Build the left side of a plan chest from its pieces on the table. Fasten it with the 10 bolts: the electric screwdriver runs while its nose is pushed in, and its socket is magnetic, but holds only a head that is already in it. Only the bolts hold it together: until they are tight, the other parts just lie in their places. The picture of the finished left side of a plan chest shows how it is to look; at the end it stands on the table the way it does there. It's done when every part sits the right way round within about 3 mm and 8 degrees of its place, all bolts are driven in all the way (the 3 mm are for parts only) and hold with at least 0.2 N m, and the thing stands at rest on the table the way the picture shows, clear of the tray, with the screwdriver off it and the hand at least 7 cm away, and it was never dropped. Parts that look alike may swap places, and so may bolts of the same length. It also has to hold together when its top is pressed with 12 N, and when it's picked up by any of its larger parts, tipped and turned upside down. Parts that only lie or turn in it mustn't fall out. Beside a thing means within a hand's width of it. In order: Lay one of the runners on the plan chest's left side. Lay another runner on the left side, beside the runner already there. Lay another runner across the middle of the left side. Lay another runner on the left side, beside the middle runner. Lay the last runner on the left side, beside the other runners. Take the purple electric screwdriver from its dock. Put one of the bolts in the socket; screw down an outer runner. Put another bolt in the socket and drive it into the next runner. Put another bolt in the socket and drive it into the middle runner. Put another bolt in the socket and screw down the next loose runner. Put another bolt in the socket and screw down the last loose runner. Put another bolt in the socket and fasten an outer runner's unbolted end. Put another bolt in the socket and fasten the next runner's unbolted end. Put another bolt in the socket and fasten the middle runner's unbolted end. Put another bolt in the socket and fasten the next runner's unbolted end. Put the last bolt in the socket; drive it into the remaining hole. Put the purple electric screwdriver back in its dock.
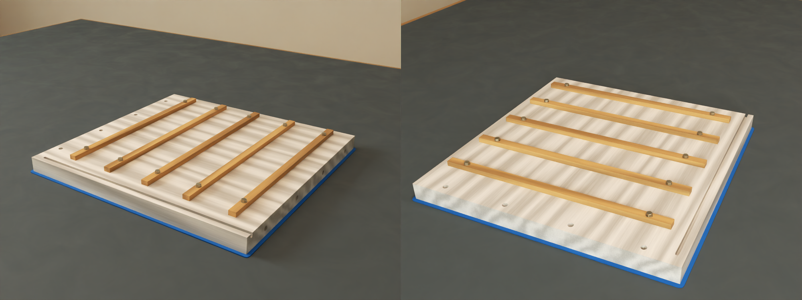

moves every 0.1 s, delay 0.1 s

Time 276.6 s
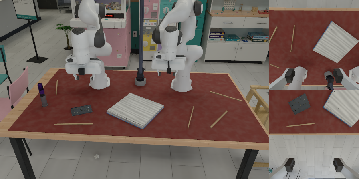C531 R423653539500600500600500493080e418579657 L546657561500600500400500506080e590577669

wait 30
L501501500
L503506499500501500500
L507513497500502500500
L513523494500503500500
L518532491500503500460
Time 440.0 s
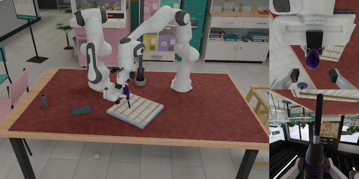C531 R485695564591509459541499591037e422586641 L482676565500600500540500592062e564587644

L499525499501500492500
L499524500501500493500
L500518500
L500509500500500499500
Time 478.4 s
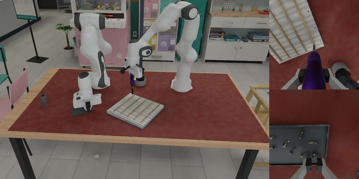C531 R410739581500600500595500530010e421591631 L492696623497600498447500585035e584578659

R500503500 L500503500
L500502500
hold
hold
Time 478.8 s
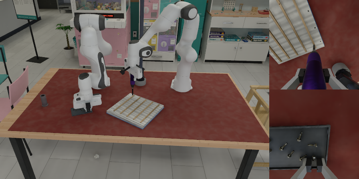C531 R410741581500600500596500530010e421592630 L492697623497600498447500585035e583578659

hold
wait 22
R500500500500500500497
R500500500500500500509
R500500500500500500497
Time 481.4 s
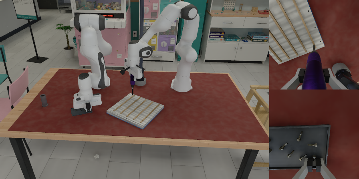C531 R410741581500600500596500530005e421592630 L492697623497600498447500585035e583578659

hold
R500500500500500500497
hold
R500500500500500500497
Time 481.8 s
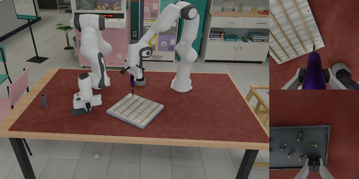C531 R410741581500600500596500530002e421592630 L492697623497600498447500585035e583578659

hold
hold
R500500500500500500509
hold
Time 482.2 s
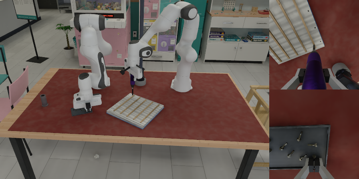C531 R410741581500600500596500530001e421592630 L492697623497600498447500585035e583578659

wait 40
R500500500500500500490
R500497500 L500500500
R500493500 L500502500
R501487500500501499500 L500503500
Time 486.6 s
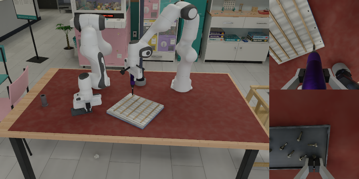C531 R410740581500600500596500530002e421592630 L492697623497600498447500585035e583578659

R504482501501502498500 L499502500
R510478502502505495500 L499502500
R518478503504510492500 L500503500
R527482504507516487500 L500505500
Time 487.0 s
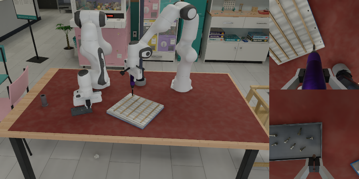C531 R413733582503600501597496526001e420587638 L492699623497600498447500585035e582579658

R537487506511520483500 L501506500
R543490507514522481500 L500505500
R545490508517523480500 L500505500
R545490508519523480500 L500506500
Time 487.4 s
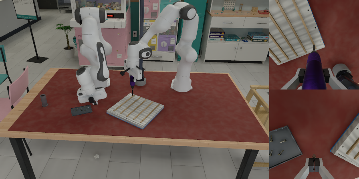C531 R427727584527596511596474496001e420584644 L492700623497600498447500585035e581579658

R545490509520523481500
R546491509522521482500 L501505500499500501500
R546492509524520482500
R545492509526518483500
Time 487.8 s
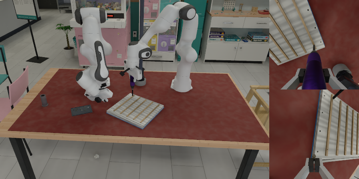C531 R446723588556580522578457455001e420585643 L492700623497600498447500585035e581579658

R544491509527517483500e505511481 L500505500
R545490508529515484500
R546490507530513485500 L501506500
R544491506529511485500
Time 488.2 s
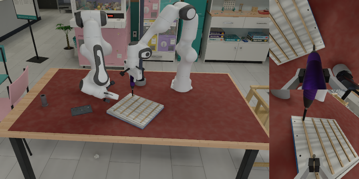C531 R466719592579553531553466422001e422589635 L492700623498600498447500585035e580579658

R540492507528509486500
R532494506524506489500
R525495504518504491500
R516497502512503494500
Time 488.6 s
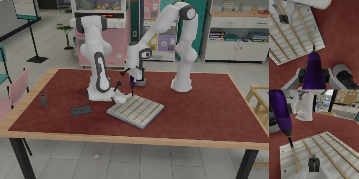C531 R482716594590524536539493408001e424595626 L492700623497600498447500585035e581579658

hold
L501506500
hold
hold
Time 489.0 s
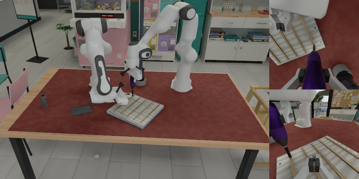C531 R486715595592515536536501407001e424598623 L492700623497600498447500585035e580579658

L500506500
hold
hold
hold
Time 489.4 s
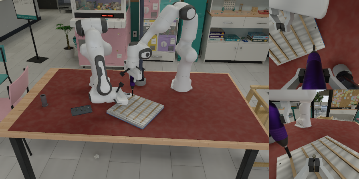C531 R486715595592515536536501407001e424598623 L492700623498600498447500585035e580579658

L501506500
hold
hold
hold
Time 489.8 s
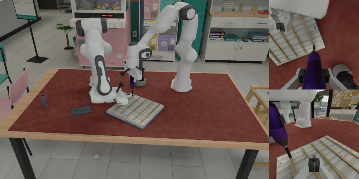C531 R486715595592515536536501407001e424598623 L492701623497600498447500585035e580579658

hold
L501506500
hold
L500506500
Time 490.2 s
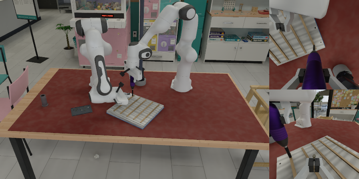C531 R486715595592515536536501407001e424598623 L492701623497600498447500585035e580579658

L500506499
hold
L501506499
L501506500
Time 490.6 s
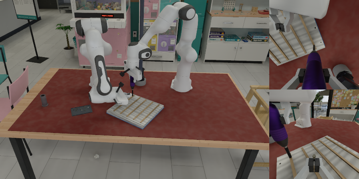C531 R486715595592515536536501407001e424598623 L492701623498600498447500585035e580579658

L501507500
hold
hold
hold
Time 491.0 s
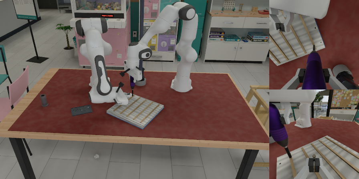C531 R486715595592515536536501407001e424598623 L492701623497600498447500585035e580579658

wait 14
L502504500
L502500499
L501492499
L500484498
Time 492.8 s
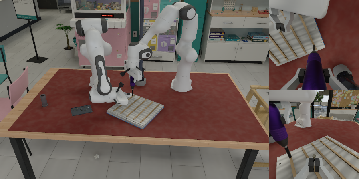C531 R486715595592515536536501407001e424598623 L492700623497600498447500585035e581579658

L500474495
L499466491
L497461484
L494458478
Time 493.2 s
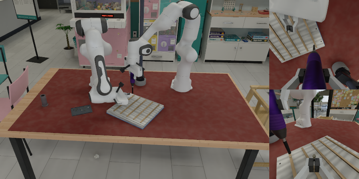C531 R486715595592515536536501407001e424598623 L492691621496600497447500585035e587578659

L493458473
L493461470
L494468467
L494477466500499500500
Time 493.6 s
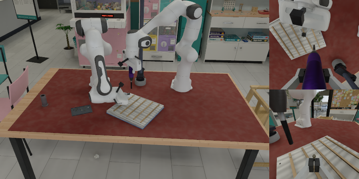C531 R486715595592515536536501407001e424598623 L490674610497600498447500585035e591577659

L496491469
L497502475
L498508485
L498509493
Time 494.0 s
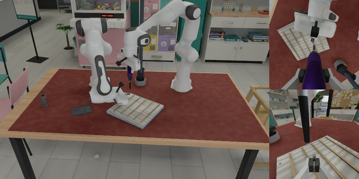C531 R486715595592515536536501407001e424598623 L488669597497600498447500585035e586578656

L499507499
L500504500
hold
hold
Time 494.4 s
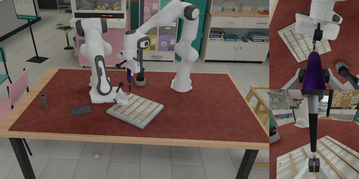C531 R486715595592515536536501407001e424598623 L487672595497600498446500584035e584579656

hold
L500499500
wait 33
L500503500
L500507499
L500507499
L499504500
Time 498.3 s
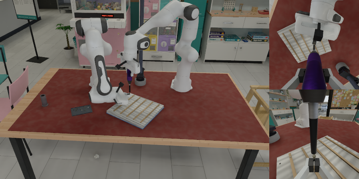C531 R486715595592515536536501407001e424598623 L487674595497600498446500584035e583579655

L499502500
L500502500
hold
L500501500
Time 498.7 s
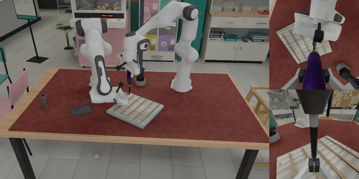C531 R486715595592515536536501407001e424598623 L487676595497600498446500584035e582579655

hold
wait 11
L501501500500503500500
L501500501500510500500
L502500501500516500500
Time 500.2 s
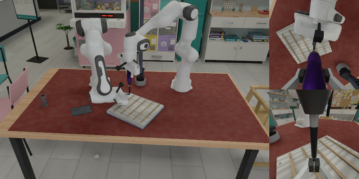C531 R486715595592516536536501407001e424598623 L487676595497600498448500585035e582579655

L500499501500518500500
L499500500500518500500
L499500499501518500500
L499500499501518500500
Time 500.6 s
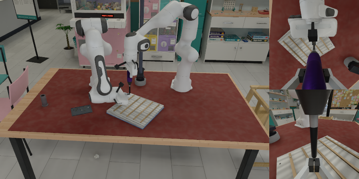C531 R486715595592515536536501407001e424598623 L487676595496600498471501596035e582579655

L500500499500518500500
L500499499500518500500
L501498499501518500500
R500500500 L500498499500517500500
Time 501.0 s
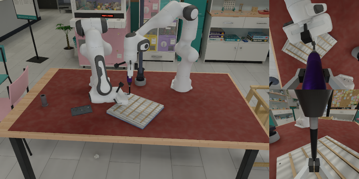C531 R486715595592515535536501407001e424598623 L487676595496600500499500600035e582579655

L500499500500517500500
L499499499500518500500
L499499499500518500500
L499499499500518500500
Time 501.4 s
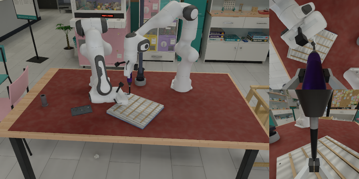C531 R487715595592515535536501407001e424598623 L487676594496600501526500597035e581579654

L500499500500518500500
L500499500500518500500
L500499500500518500500
L500499499500514500500
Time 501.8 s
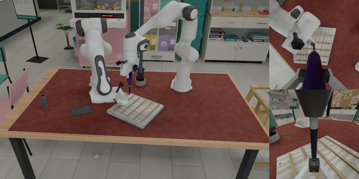C531 R486715595592515535536501407001e424598623 L487676594497600502552500586035e581579654

L500500500500504500500
L500500500499496500500
hold
L500500500500498500500
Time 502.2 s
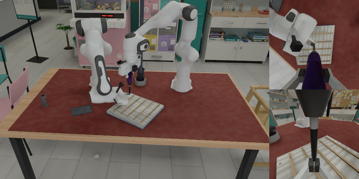C531 R486715595592515536536501407001e424598623 L487676594497600502559500580035e580579654

hold
hold
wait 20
R500500500500500500515
R500500500500500500508
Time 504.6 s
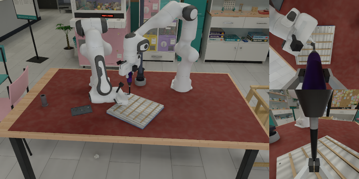C531 R486715595592515536536501407001e424598623 L487676594497600502558500582035e580579654

hold
hold
hold
hold
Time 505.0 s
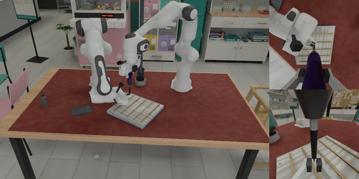C531 R486715595592515536536501407009e424598623 L487677594497600502558500582035e580579654

hold
R498499499
R494499498
R486499494499500501500 L503501504500501500500
R478499491498499503500 L508504508
R469501485495499506500 L514510516500502500500
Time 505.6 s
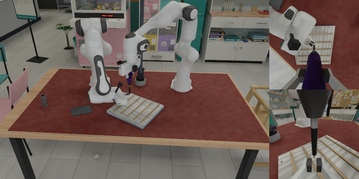C531 R484715594592516536536500407009e423597624 L487677595497600502558500581035e581579654

R462504481492499510500 L519514523500502501500
R455506478488499514500 L524519529500503500500e523496506
R452506478486497517500 L527521531500504500500
R449508479485496519500 L525523528501503500500
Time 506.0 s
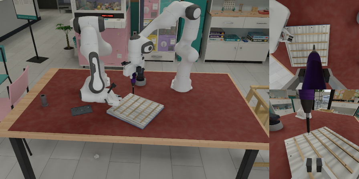C531 R468716586588533534538495407009e420594627 L495683604496600502561501579035e588578657

R449510481485496520500 L520522522501502500500
R448510484485496520500 L512519514501501499500
R447508488485495521500 L505514507
R446507490486494521500 L502509502
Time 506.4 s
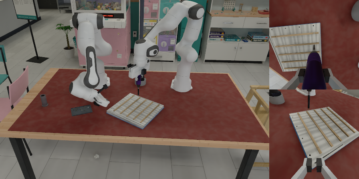C531 R446720578573562529546487412009e418590632 L503693613496600503564500577035e593577658

R447508493486494521500 L501505500500501500500
R447510496487494522500
R447509498487493522500
R447510502488492522500
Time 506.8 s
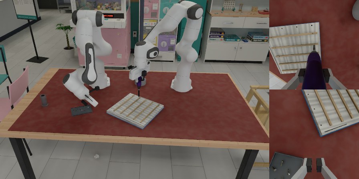C531 R423723575549585519557485419009e416587638 L504696614497600503564500577035e591577658

R446510505489492522500
R448511508490493521500
R452511508491493520500
R463514508493494517500
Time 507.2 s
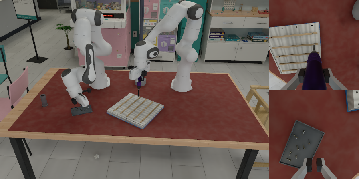C531 R400727577519598508569492429009e415586640 L504696614497600503564500577035e591577658

R474516506495496513500
R485518503497498508500
R494518501
R499515500
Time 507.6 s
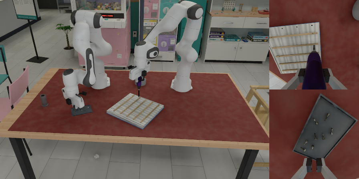C531 R388733579501600501575500433009e415589635 L504696614497600503564500577035e591577658

R500510500
hold
hold
R500500500
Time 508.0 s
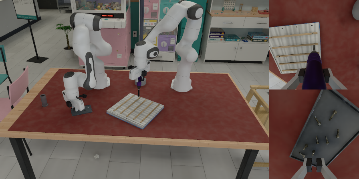C531 R387738579500600501575500434009e414592630 L504696614497600503564500577035e591577658

hold
hold
hold
hold
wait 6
